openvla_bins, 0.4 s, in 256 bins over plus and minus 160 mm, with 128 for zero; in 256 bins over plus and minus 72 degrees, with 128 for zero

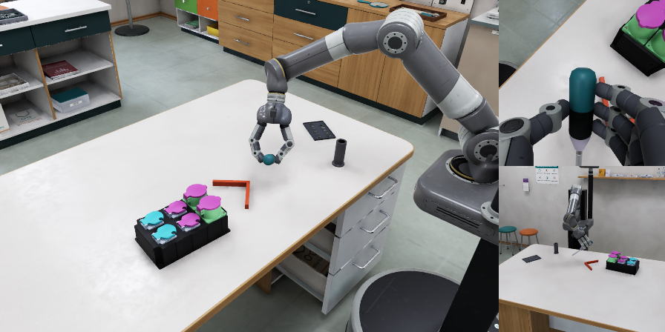R 66 -31 1377, -11 99 7, -98 -12 14, 29, tips 0 -27 175, 30 25 177, 0 25 178, -30 25 178. Base. Camera 915, 1 -82 -57

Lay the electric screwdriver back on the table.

157 144 185 157 110 114 24 128 128 128 128 128 128 128 128 128 128 128 128 128 128 128
